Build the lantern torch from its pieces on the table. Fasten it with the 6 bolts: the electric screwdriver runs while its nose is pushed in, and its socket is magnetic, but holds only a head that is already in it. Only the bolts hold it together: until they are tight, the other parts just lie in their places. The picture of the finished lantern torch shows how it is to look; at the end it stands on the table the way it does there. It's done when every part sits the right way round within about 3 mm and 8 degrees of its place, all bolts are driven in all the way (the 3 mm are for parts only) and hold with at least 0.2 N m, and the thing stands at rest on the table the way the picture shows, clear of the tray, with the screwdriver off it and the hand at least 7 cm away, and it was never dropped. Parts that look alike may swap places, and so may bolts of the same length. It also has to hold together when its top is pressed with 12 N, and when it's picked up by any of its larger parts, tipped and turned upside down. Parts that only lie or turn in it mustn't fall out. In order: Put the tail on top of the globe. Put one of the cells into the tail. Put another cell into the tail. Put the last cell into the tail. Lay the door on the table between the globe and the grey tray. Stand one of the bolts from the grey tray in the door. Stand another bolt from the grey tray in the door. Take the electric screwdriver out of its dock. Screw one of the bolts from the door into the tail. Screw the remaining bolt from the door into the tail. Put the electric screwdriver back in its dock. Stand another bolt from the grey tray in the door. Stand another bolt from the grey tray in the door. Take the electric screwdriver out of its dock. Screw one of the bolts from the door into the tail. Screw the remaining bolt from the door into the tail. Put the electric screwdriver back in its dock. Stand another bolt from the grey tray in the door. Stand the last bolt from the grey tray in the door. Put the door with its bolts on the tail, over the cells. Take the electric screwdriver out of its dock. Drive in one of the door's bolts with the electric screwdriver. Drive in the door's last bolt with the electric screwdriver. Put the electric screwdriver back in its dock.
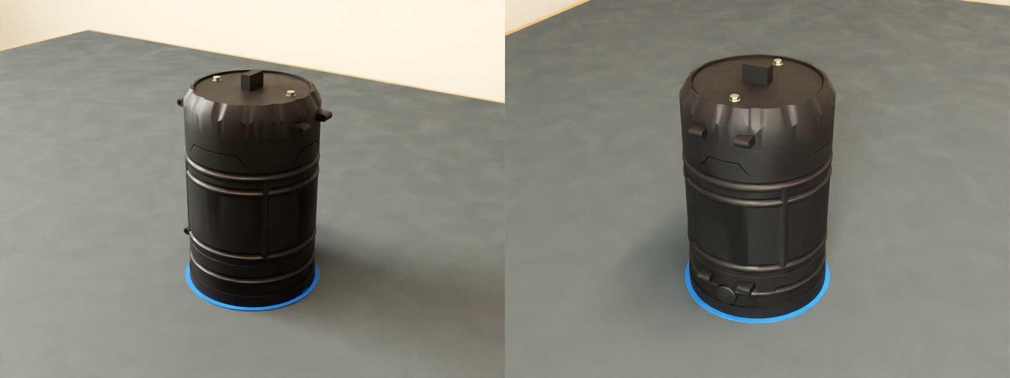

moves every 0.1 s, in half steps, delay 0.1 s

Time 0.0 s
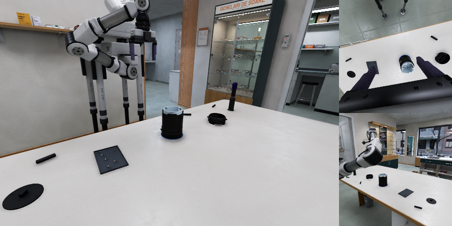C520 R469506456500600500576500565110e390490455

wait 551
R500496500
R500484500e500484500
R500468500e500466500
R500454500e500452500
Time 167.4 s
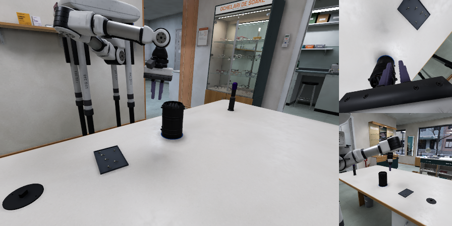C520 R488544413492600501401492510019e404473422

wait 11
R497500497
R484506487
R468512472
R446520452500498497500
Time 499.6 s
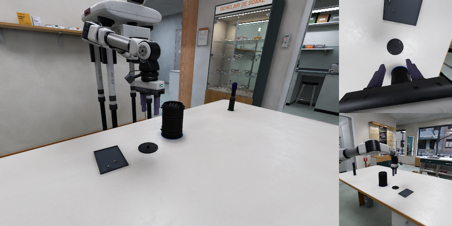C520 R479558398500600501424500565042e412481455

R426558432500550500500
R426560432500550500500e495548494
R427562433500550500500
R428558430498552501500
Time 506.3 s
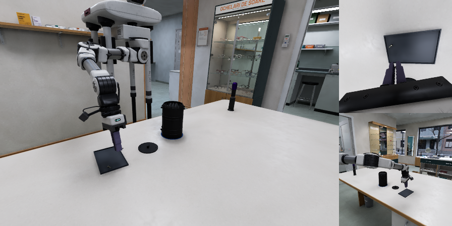C520 R458581375519596480435528571006e401500458

R548466538457436492500
R547470539454438495500
R548476541450440500500
R548482541449442502500
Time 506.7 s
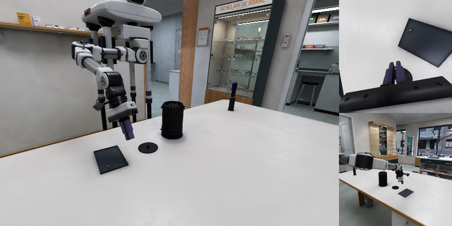C520 R468575383536586463415546524006e389499468

R549488539446444504500e466524534
R549494542443448507500
R550500544441450508500
R548504544438452511500
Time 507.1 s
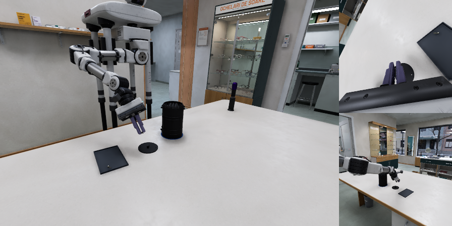C520 R479572393551568448414539466006e380505476

R542520537438456513500
R539534530436462515500e493638556
R534550518445470513500e509650560
R528564505461480510500e525638555
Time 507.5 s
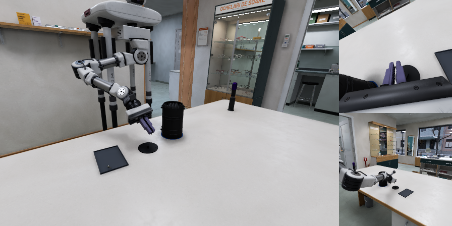C520 R487578399562549438426509433006e378530487

R520564496478490505500
R513554491e528572521
R506536492497500500500
R503516495
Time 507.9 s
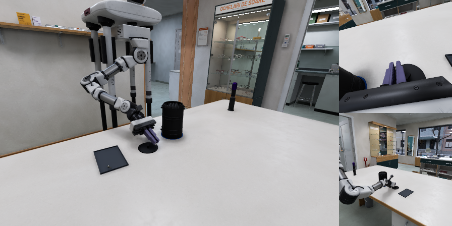C520 R490588398563544436429500430006e383544491

hold
hold
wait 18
R500502500e504506505
R500504500e504512507
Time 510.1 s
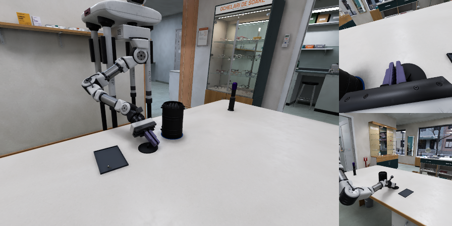C520 R491589398563543436429500430006e384547492

R499506498e505514509
R499506498
Re505512506
R502502499
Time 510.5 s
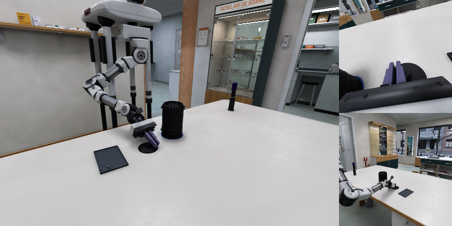C520 R491590398564543436429500430006e385549493

Re508514506
R502504499
R500502497
hold
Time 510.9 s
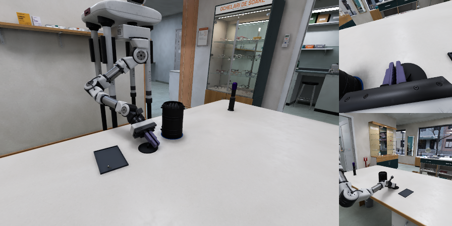C520 R491590397563543436429500430006e386551494

R502500499
R503500500
hold
R500500500
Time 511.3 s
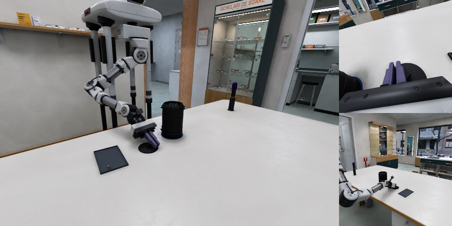C520 R491591397563543436429500430006e387551494

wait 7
R500500500500500500508
hold
hold
hold
hold
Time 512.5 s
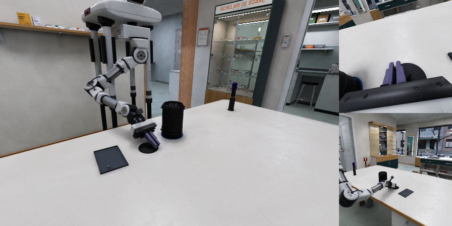C520 R491591397563543436429500430009e386551494

hold
hold
hold
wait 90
R500496503506502498500
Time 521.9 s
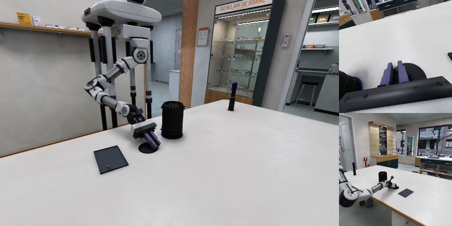C520 R491591397563543436429500430014e386551494

R495488507516508494500
R492478509531516490500
R488468510542524485500
R487462509553532482500
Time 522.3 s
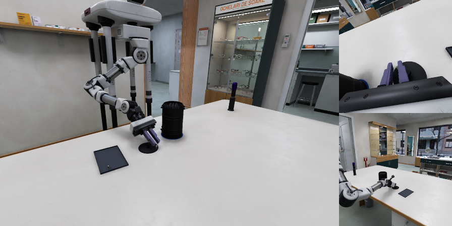C520 R490588398561549438424514436014e386550494

R481462503560540478500
R474470491563546478503
R465482475564548480500
R459492464561552482500
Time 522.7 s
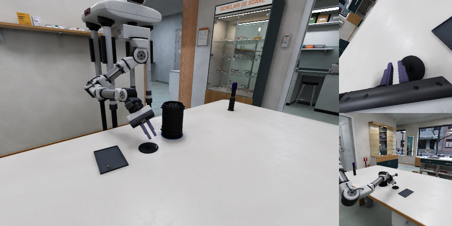C520 R485581398553565446415546473014e387551492

R457498458558556485500e521480451
R455500460558560488500
R454500458555562490500
R455500460552564493500
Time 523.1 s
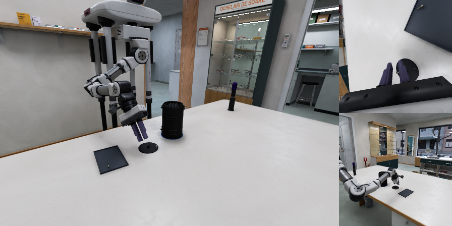C520 R476580389542581458422555528017e392547483

R454502458549566495500
R452502459547568497500
R451502458544570499500
R451500458539572503500
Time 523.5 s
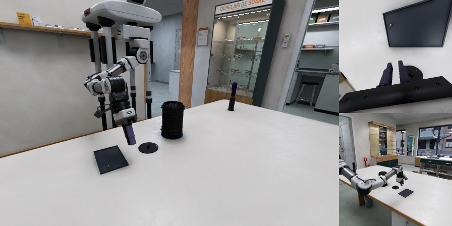C520 R467581381528592472449539577017e398542472

R451498458536574506500
R451496458535576510500
R451498458533576511500
R454506458527574514500
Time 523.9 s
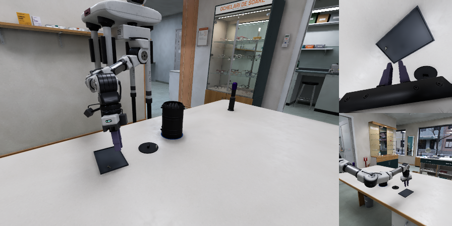C520 R456581372513598487495514599017e407533462

R456522461524568516500
R467534470517552514500
R483542483508528509500
R495538494
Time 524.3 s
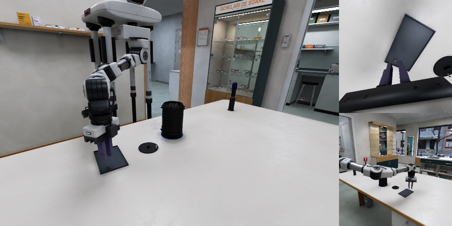C520 R449585365501600500536500593017e421526453

hold
R500506500
hold
R500500500500500500500
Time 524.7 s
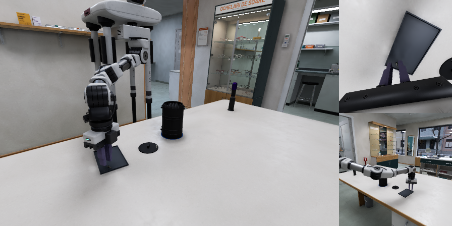C520 R448589365500600499538500593017e423527452

R500500500
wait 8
R498506501500506500500
R498512501500510500500
R500516503500510500500
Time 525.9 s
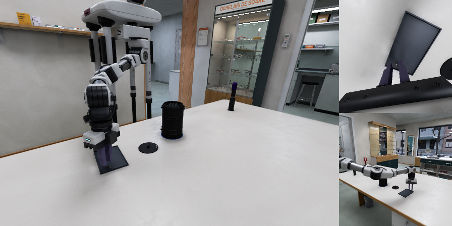C520 R448590365500600499541500591017e423527452

R501516502
R500514500
R500512500
R500510500
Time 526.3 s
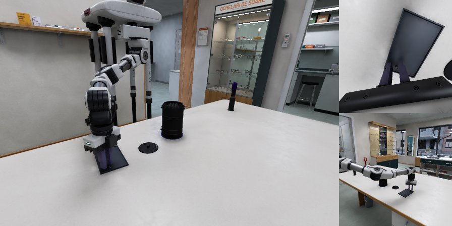C520 R448593365500600499543500590017e423528453

hold
hold
R500502500500500500497
hold
